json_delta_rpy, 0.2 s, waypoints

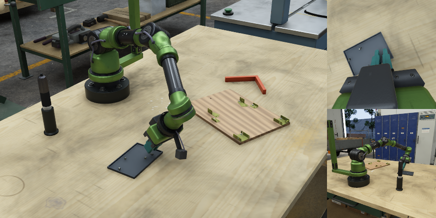R 392 -232 794, -58 13 -80, 22 98 0, 11. Camera 1064 -1059 1503, -53 70 -48, 80 59 -2

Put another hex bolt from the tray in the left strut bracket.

{"arm": {"position": {"x": 2.8, "y": -0.4, "z": -12.0}, "rotation": {"roll": 2.4, "pitch": 9.0, "yaw": -0.2}}}
